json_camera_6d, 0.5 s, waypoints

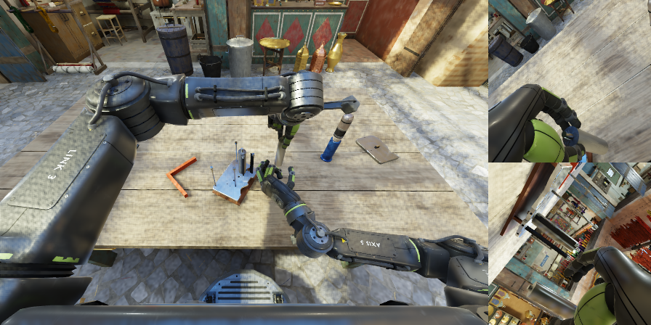R 105 16 535, 26 -74 62, -96 -20 16, 58, tips 15 10 124, 24 83 126, 7 83 125, -10 41 66, -21 39 60. L 120 -70 518, 0 64 77, -2 77 -64, 19, tips 15 -24 124, 24 -57 125, 6 -60 125, -10 -43 56, -22 -42 51. Base. Head 0 50. Camera 563, 0 -64 -77
{"right": {"position": [0.105, 0.016, 0.535], "rotation": [-0.005, 0.639, 0.769, -0.965, -0.205, 0.164], "gripper": 0.058, "thumb": [0.015, 0.010, 0.124], "index": [0.024, 0.083, 0.126], "middle": [0.007, 0.083, 0.125], "ring": [-0.010, 0.041, 0.066], "little": [-0.021, 0.039, 0.060]}, "left": {"position": [0.120, -0.070, 0.518], "rotation": [1.000, 0.014, -0.015, -0.021, 0.768, -0.640], "gripper": 0.019, "thumb": [0.015, -0.024, 0.124], "index": [0.024, -0.057, 0.125], "middle": [0.006, -0.060, 0.125], "ring": [-0.010, -0.043, 0.056], "little": [-0.022, -0.042, 0.051]}, "base": [0.000, 0.000, 0.000], "head": [0.001, 0.872]}

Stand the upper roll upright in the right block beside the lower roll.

{"right": {"position": [0.107, -0.003, 0.542], "rotation": [0.006, 0.725, 0.688, -0.983, -0.123, 0.139], "gripper": 0.058, "thumb": [0.015, 0.009, 0.124], "index": [0.024, 0.084, 0.126], "middle": [0.007, 0.083, 0.125], "ring": [-0.010, 0.041, 0.065], "little": [-0.021, 0.039, 0.059]}, "left": {"position": [0.084, -0.121, 0.479], "rotation": [0.984, 0.137, -0.115, -0.179, 0.756, -0.629], "gripper": 0.004, "thumb": [0.017, -0.049, 0.117], "index": [0.022, -0.046, 0.121], "middle": [0.006, -0.047, 0.119], "ring": [-0.010, -0.042, 0.056], "little": [-0.021, -0.042, 0.051]}, "base": [0.000, 0.000, 0.000], "head": [0.001, 0.872]}
